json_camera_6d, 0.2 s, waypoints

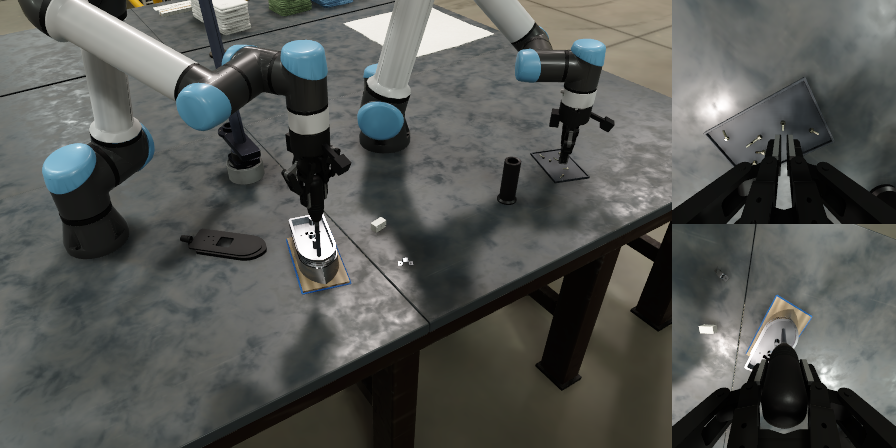R -44 -63 1137, 4 79 61, -71 45 -54, 35. L 602 -184 1498, 5 79 62, -32 60 -73, 6. Camera 865, -5 -78 -62
{"right": {"position": [-0.044, -0.063, 1.137], "rotation": [0.700, 0.419, -0.579, -0.713, 0.451, -0.536], "gripper": 0.035}, "left": {"position": [0.602, -0.184, 1.498], "rotation": [0.945, 0.165, -0.282, -0.323, 0.597, -0.734], "gripper": 0.006}}

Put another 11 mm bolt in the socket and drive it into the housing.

{"right": {"position": [-0.045, -0.083, 1.121], "rotation": [0.700, 0.420, -0.578, -0.713, 0.451, -0.536], "gripper": 0.000}, "left": {"position": [0.602, -0.184, 1.498], "rotation": [0.945, 0.165, -0.283, -0.325, 0.596, -0.735], "gripper": 0.008}}
